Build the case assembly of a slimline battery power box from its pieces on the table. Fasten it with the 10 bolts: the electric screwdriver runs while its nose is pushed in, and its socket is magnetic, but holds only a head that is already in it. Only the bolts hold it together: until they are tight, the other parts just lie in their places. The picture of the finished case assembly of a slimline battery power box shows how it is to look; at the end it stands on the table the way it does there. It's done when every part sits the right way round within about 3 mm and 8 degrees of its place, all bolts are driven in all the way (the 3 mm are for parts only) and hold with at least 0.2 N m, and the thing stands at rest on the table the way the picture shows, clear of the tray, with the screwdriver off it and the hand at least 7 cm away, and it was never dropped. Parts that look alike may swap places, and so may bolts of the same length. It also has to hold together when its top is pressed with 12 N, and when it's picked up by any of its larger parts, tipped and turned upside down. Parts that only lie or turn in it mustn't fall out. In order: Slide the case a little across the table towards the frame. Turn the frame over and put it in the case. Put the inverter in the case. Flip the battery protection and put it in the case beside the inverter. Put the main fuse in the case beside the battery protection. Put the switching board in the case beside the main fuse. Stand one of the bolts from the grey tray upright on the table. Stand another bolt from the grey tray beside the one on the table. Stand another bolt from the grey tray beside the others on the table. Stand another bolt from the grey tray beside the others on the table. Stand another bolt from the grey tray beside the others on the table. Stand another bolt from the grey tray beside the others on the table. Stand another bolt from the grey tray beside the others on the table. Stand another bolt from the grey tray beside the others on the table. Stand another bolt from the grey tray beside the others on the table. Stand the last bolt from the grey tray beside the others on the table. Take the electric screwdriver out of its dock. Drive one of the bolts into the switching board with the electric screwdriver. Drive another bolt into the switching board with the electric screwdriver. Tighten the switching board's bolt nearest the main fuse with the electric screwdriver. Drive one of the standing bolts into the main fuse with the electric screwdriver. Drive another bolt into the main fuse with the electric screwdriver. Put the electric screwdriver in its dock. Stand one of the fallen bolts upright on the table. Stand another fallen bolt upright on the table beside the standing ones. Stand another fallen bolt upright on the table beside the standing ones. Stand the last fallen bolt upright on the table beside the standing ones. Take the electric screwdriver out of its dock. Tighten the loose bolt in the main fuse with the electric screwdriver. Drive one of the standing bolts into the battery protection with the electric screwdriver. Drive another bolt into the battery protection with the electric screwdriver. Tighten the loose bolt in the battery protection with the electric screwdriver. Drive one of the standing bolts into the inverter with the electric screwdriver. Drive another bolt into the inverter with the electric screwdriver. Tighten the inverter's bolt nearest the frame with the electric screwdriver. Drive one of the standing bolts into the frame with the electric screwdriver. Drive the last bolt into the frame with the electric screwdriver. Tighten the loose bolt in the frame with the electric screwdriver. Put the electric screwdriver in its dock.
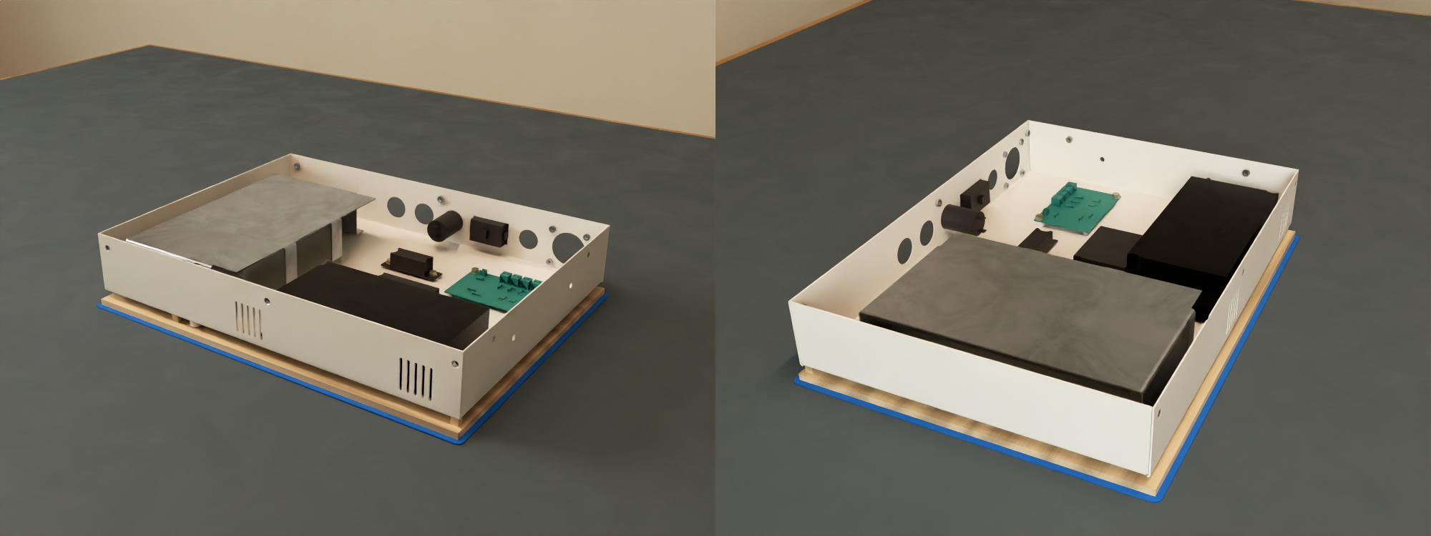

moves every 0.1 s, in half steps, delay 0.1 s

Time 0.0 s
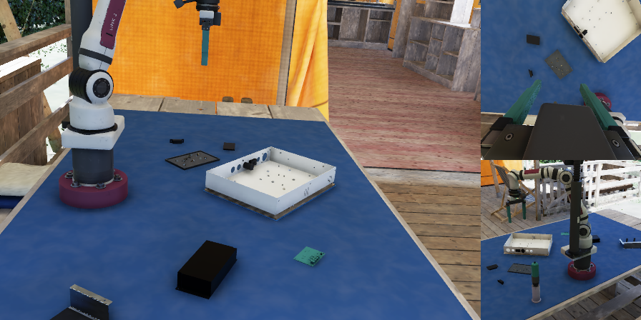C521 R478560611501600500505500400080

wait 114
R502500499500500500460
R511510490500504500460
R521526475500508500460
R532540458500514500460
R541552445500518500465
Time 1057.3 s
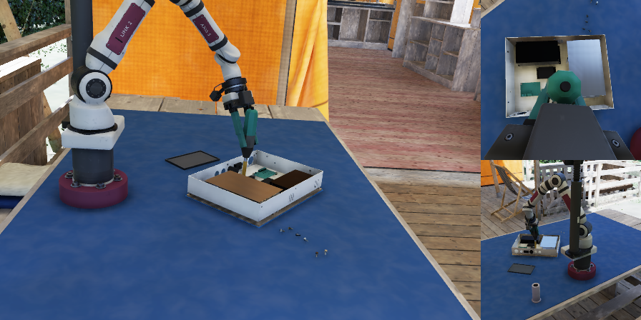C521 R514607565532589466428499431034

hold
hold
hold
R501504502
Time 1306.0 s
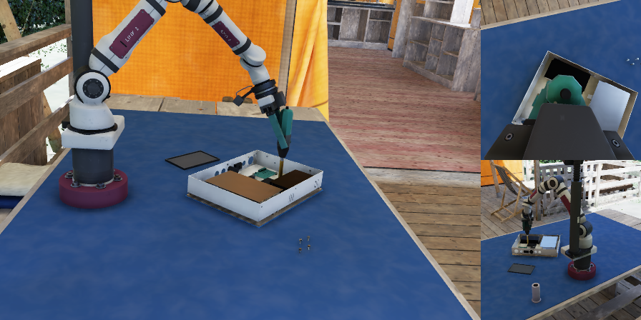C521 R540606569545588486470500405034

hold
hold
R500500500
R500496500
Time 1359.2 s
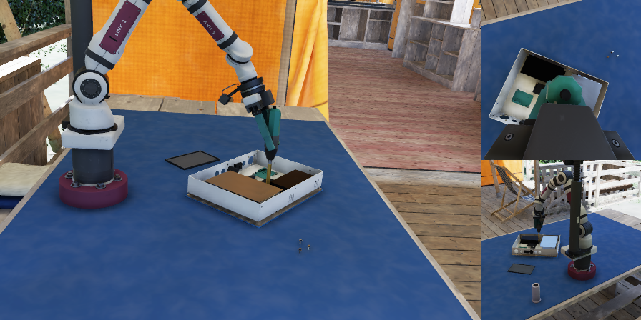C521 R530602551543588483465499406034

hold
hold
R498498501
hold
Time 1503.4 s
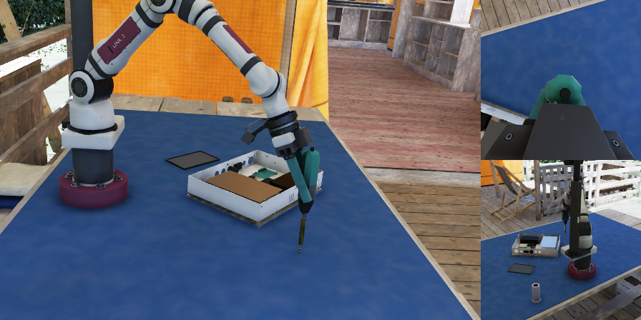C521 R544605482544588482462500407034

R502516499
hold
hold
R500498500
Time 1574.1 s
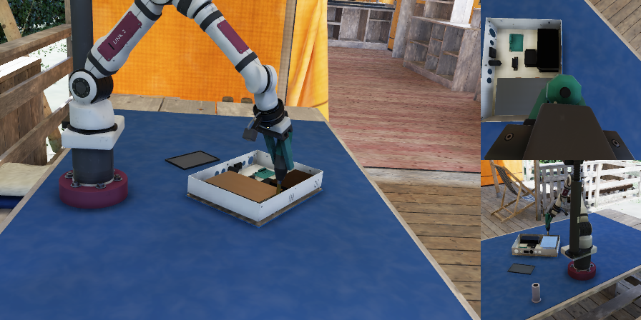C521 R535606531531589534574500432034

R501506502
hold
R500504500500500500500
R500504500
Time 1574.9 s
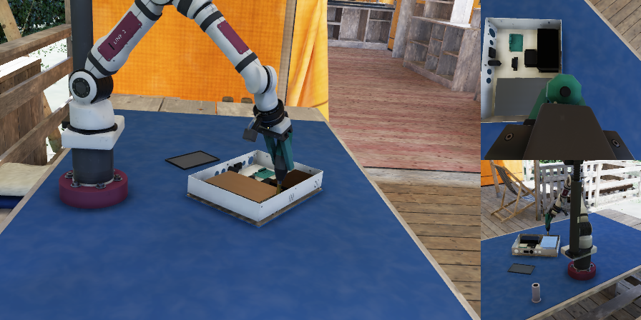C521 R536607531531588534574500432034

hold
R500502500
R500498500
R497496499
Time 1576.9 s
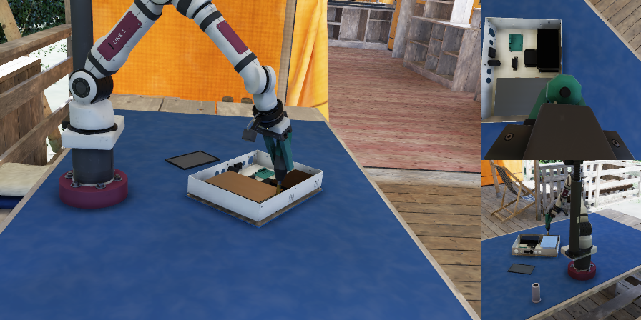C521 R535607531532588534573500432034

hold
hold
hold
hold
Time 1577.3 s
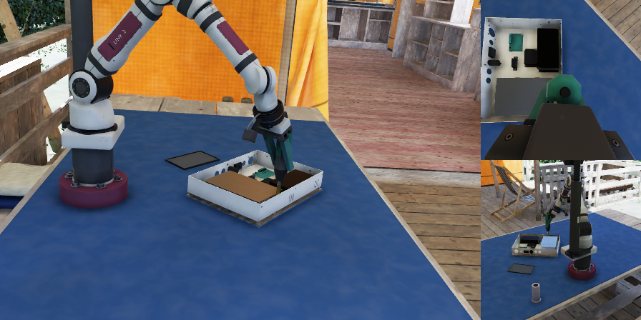C521 R535607531532588534573500432034

R499504498
hold
R500504500
hold
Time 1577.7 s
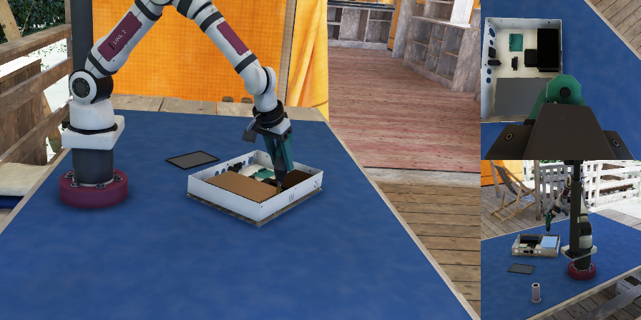C521 R535607530532588535574500432034

hold
R498504501
hold
hold
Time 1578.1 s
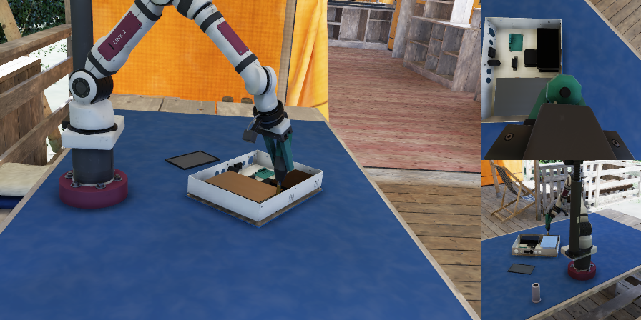C521 R535607531532588534573500432034

hold
hold
hold
hold
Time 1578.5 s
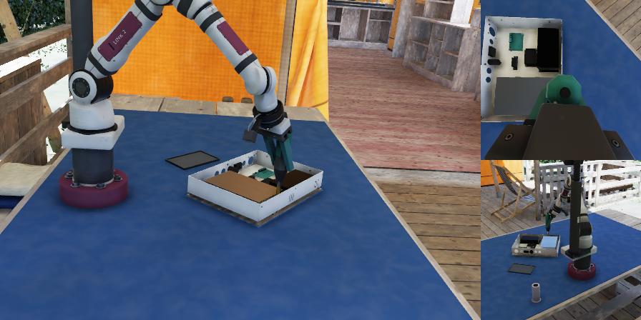C521 R535607531532588534574500432034

hold
R500504500
hold
hold
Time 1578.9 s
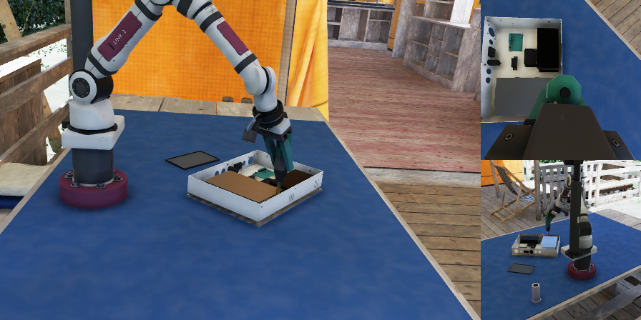C521 R535607531532588534574500432034

hold
hold
hold
hold
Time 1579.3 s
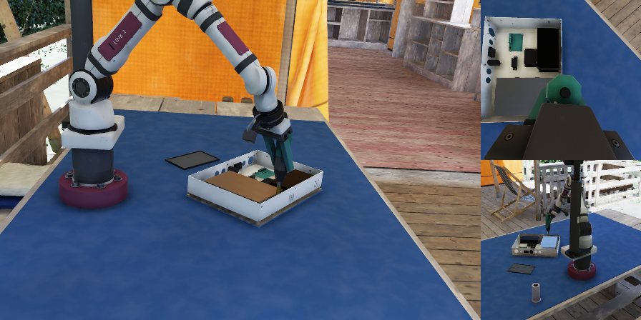C521 R535607531532588534573500432034

hold
hold
hold
hold
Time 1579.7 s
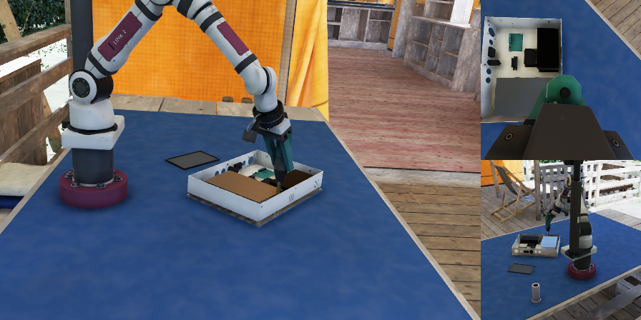C521 R535607531532588534573500432034

hold
hold
hold
R500500500
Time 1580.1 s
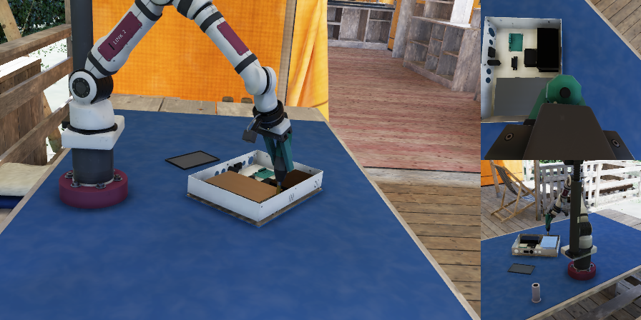C521 R535607531532588534573500432034

R500498500
R500498500
R500496500
R500496500
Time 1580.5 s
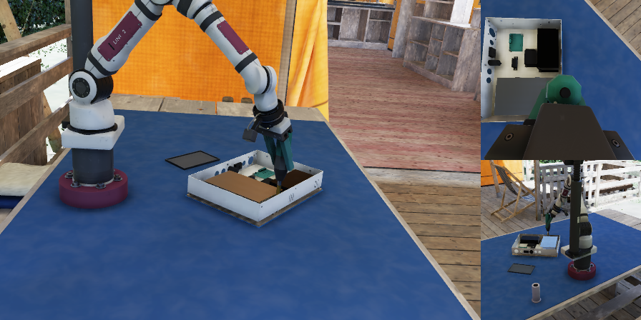C521 R535607531531588534574500432034

R500494500
R500490500
R500486500
R500486500
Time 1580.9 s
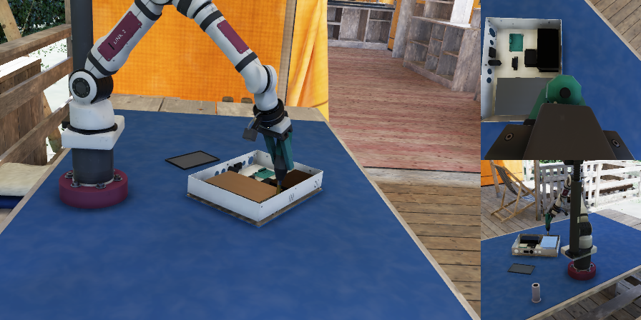C521 R535606531531589534574500432034

R500484500
R500484500
R500484500
R499488498
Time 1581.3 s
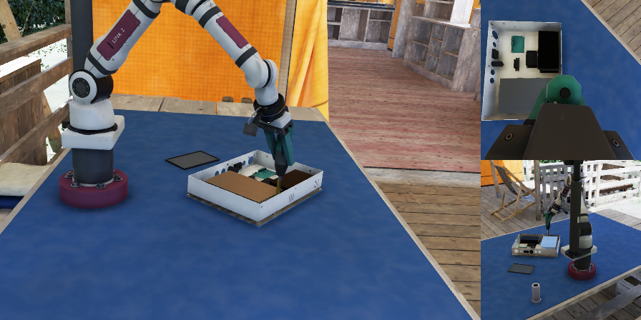C521 R535603531531589534574500432034

hold
hold
R500498500
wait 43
R500488500
R502476499
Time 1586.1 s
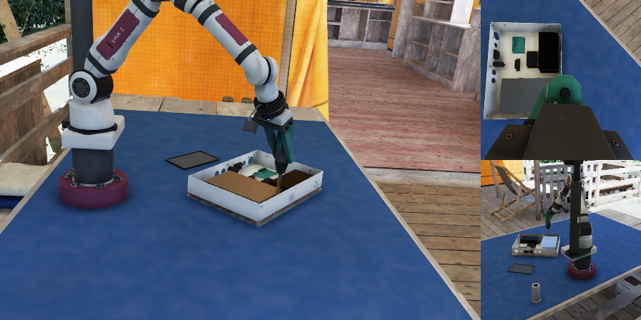C521 R535602530531589534574500432034

R502466499
R502458499
R501460502499506503500
R497466508499516507500
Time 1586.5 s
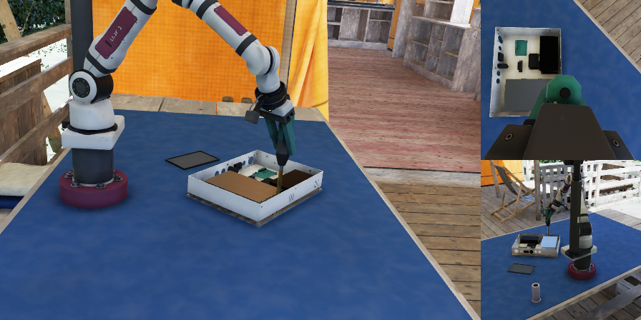C521 R536594530531589534573500432034

R491478514498528514500
R488488515499540519500
R484496517497546520500
R482498516497548520500
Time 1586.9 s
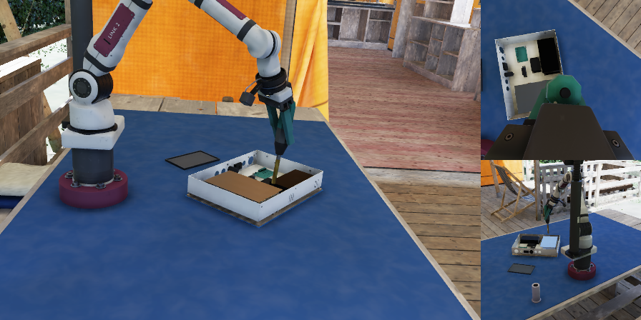C521 R534590533529592526557505418034

R478498514496550518500
R475498513495550516500
R472498510495550512500
R469500509494552510500
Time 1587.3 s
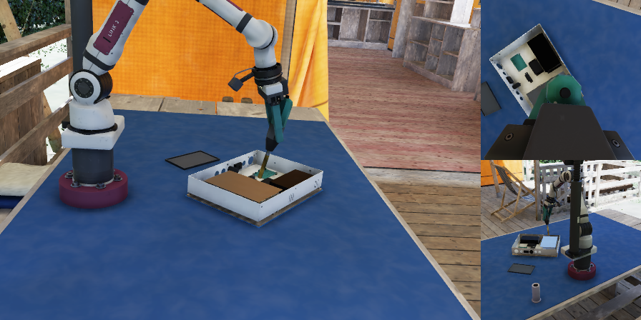C521 R529590536524596512522507403034

R464500510494554510500
R462500509493554508500
R459498508491554505500
R456498507490552503500
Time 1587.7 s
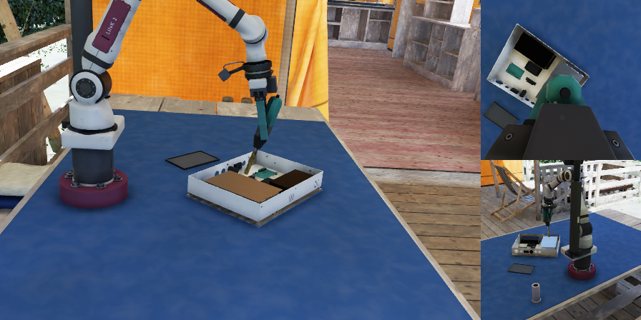C521 R521591538520598498482501402034

R453500509489552501500
R449500511488554499500
R445500511488552495500
R442500510489552492500
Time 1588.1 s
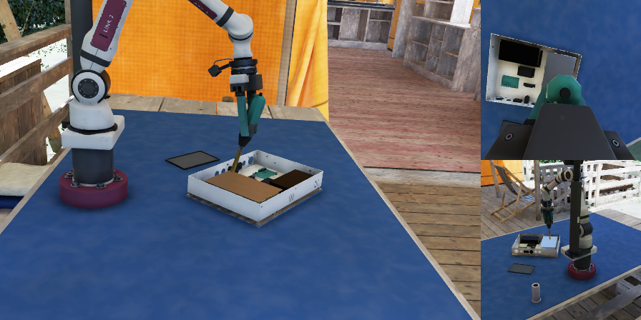C521 R511590540517597481444494417034

R439498514489552492500
R438498515488552490500
R437502517486552487500
R436508520487550484500
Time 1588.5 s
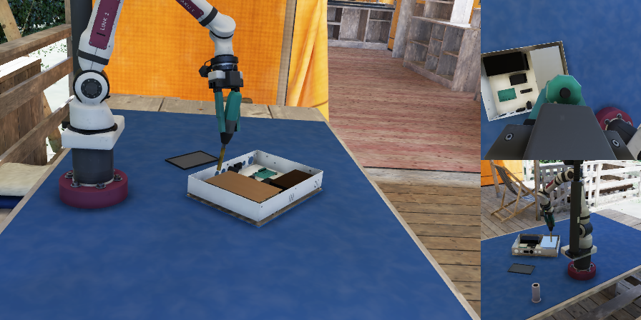C521 R496590543515592464414494449034

R443520516489542488500
R456532511493532490500
R474536507495518496500
R489530501499508498500
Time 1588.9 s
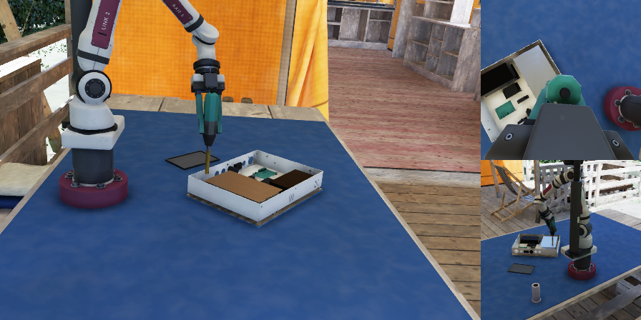C521 R486595546513588454404501474034

R497518499
R500506500
hold
hold
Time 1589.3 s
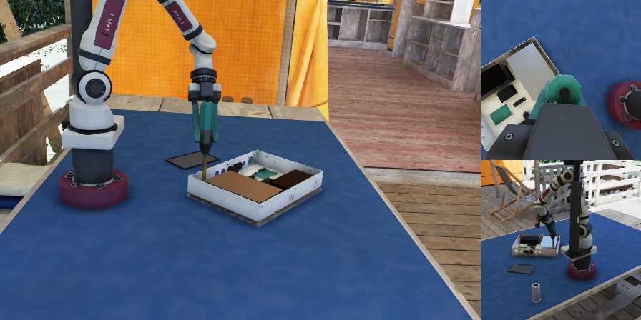C521 R485600546512587453403501477034

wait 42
R500500500
R498512501
R498524501
R502522499
R504514498500500500500
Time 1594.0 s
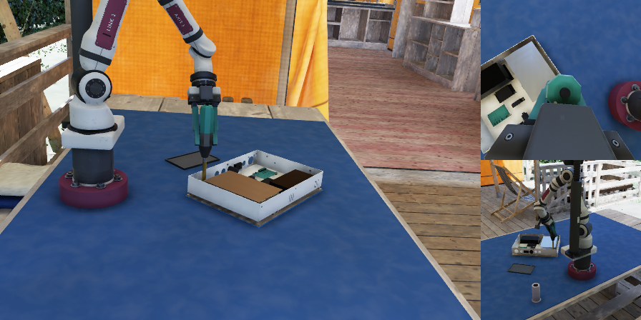C521 R485603546512587453403501477034

hold
hold
R500498500
hold
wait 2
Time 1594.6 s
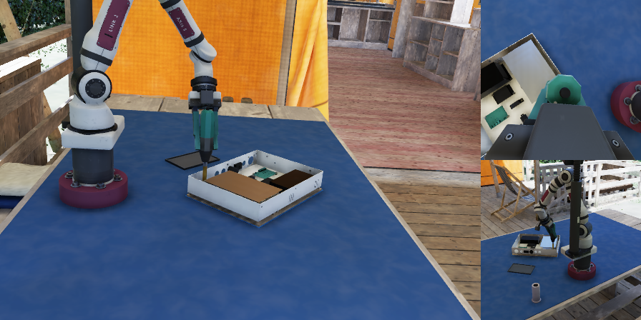C521 R486605546512587453403501477034

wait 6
R501498497
R503500496
R502502499
hold
R500500500
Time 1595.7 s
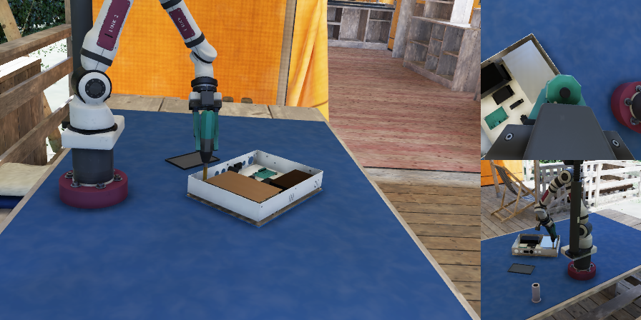C521 R486605545512587453403501477034

hold
hold
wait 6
R500500500
R500502500
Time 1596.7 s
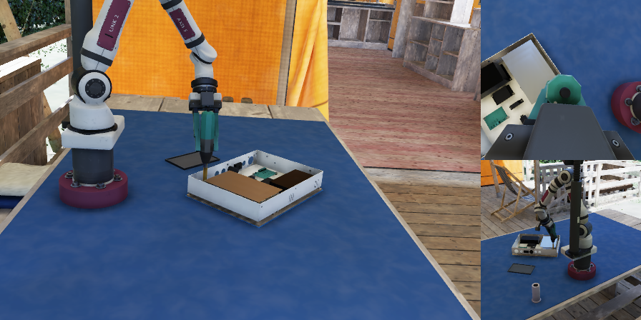C521 R486605545512587453403501477034

R500502500
hold
R500502500
hold
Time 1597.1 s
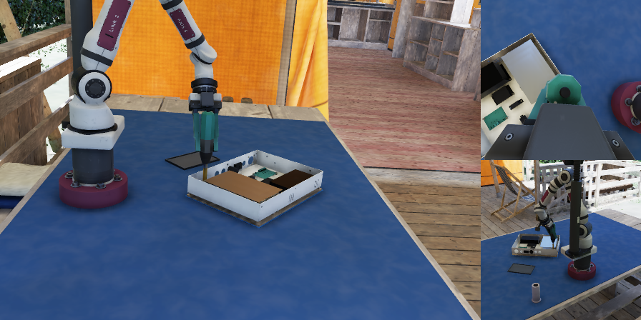C521 R486606545512587453403501477034

hold
hold
hold
hold
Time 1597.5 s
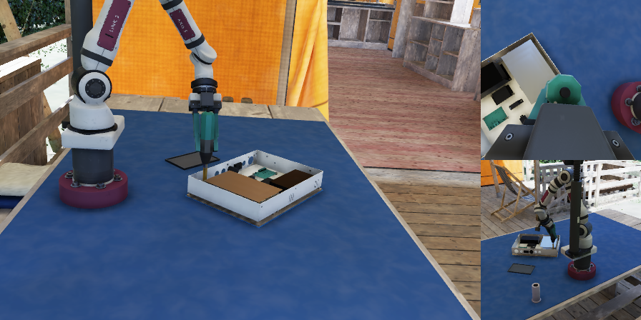C521 R486606545512587453403501477034

hold
hold
R500502500
R500506500
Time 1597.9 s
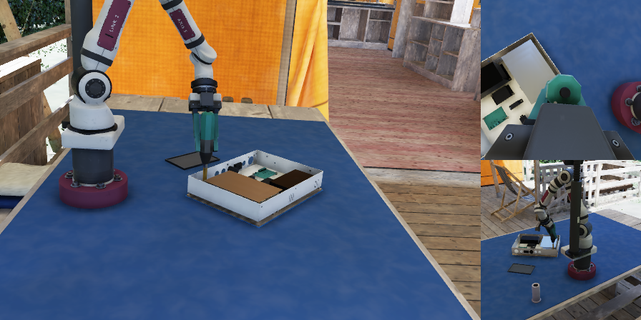C521 R486606545512587453403501477034

R497506499
R497506499
R500504500
hold
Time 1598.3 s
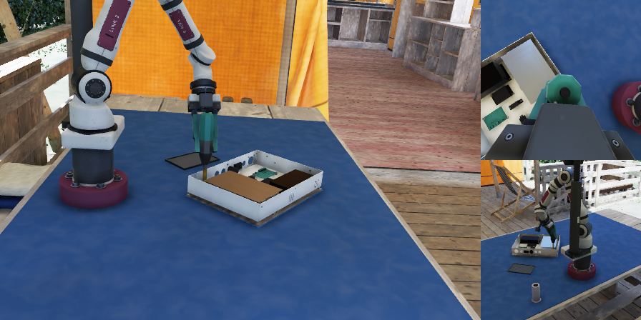C521 R486607545513587453403502477034

hold
hold
hold
R501500502
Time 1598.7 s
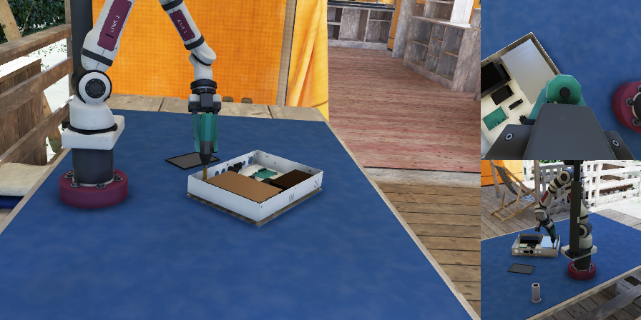C521 R486606545513587453403502477034

R501498502
hold
R500500500
hold
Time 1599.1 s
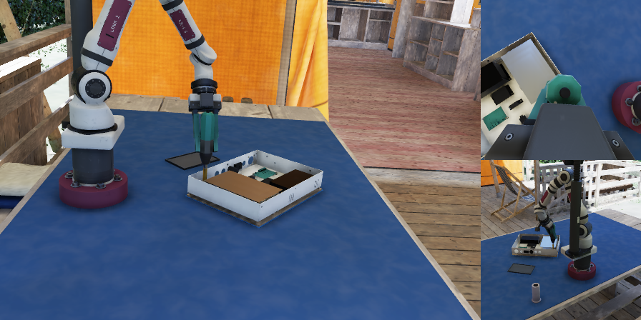C521 R486606546512587452403501477034

hold
hold
hold
hold
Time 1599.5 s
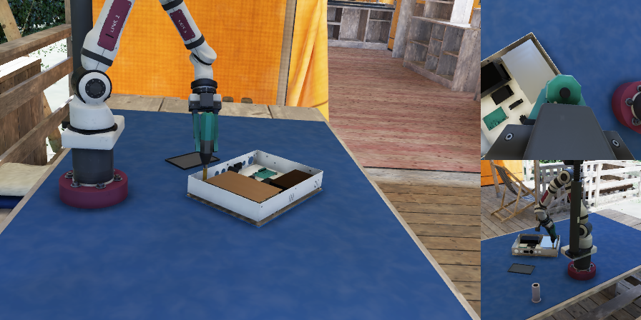C521 R486606546512587452403501477034

hold
hold
R500502500
R500504500
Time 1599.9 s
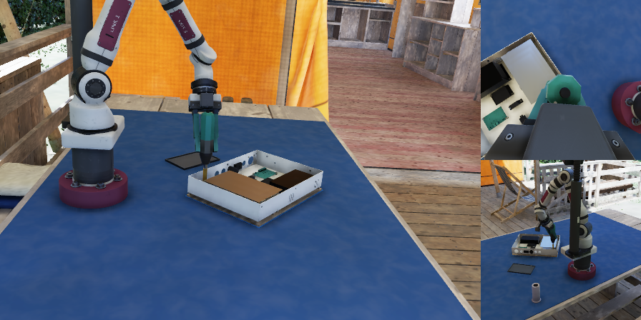C521 R486606546512587452403501477034

R499506498
hold
hold
R500504500
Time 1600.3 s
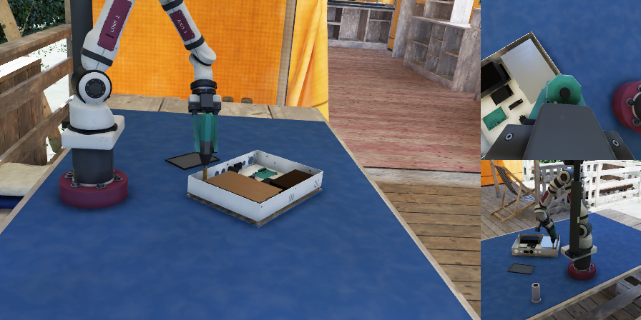C521 R486607545512587453403501477034

hold
hold
hold
hold
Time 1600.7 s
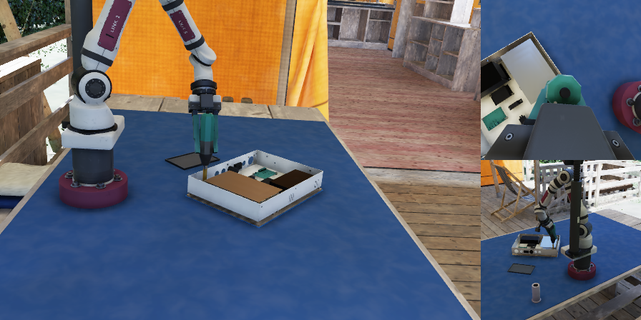C521 R486607545512587453403501477034

hold
hold
R500504500
hold
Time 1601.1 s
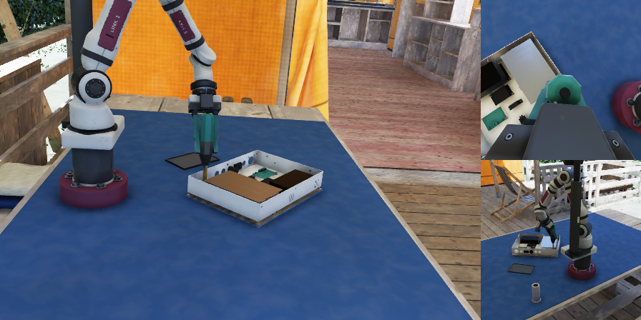C521 R486607545512587453403501477034

hold
hold
R500504500
hold
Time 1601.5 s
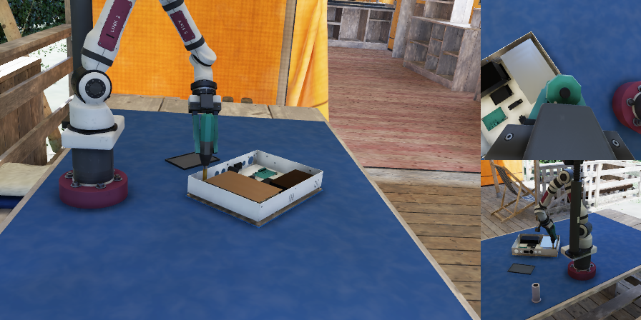C521 R486607546512587452403501477034

hold
hold
hold
hold
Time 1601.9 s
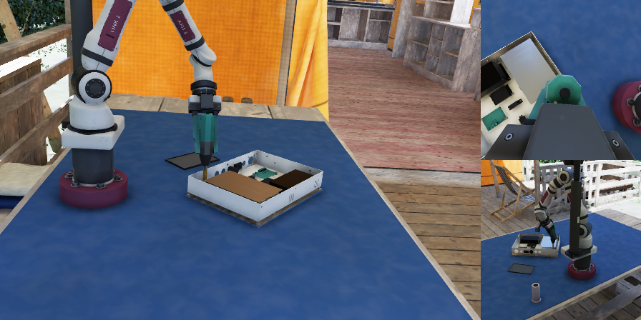C521 R486607546512587452403501477034

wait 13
R500502500
R500498500
R500496500
R500496500
hold
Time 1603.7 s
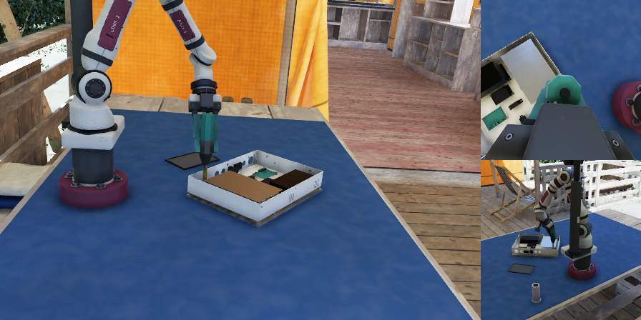C521 R486607546512587453403501477034

R501494502
R501492502
R499492503
R498490501
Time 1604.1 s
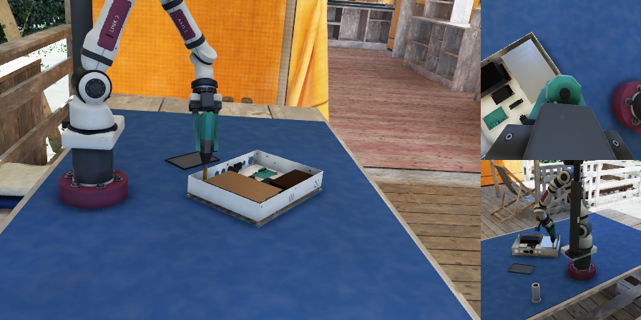C521 R486606546512587453403501477034

R500486500
R500484500
R500484500
R500486500
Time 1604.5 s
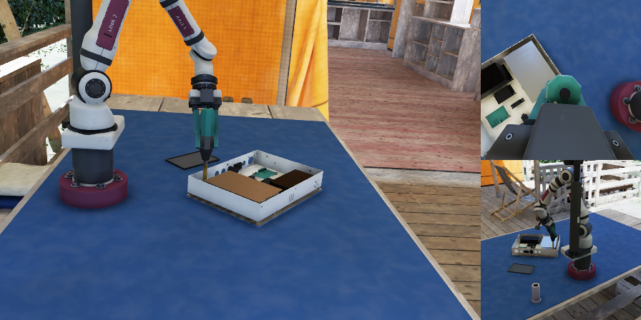C521 R486603546512587453403501477034

R500490500
R500494500
hold
hold
hold
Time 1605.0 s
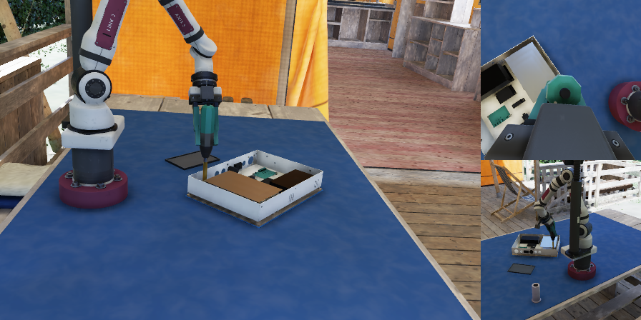C521 R486602546512587453403501477034

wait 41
R500494500
R498484501
R496474502
R496464502
R501460506
